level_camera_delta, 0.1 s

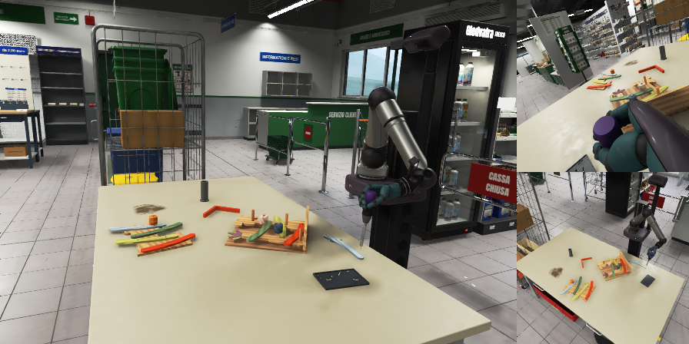R 378 360 1144, -56 51 -65, -78 -9 61, 1, tips 17 42 122, 24 58 124, 6 58 124, -10 44 56, -22 42 51. Base. Camera 573, 1 22 98, 100 -3 0

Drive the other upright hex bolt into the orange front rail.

R481479500500503502499t500508497i499497499m500497498r500500499l501500500
